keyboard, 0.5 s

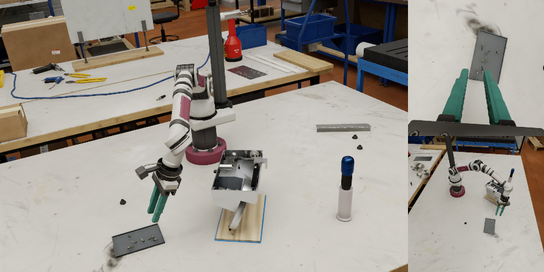R -213 694 926, -41 91 1, -42 -20 88, 26. Camera 818, -4 45 89, 99 10 0

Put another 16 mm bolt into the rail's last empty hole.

> a76 f56 w1 k6 e2 l10
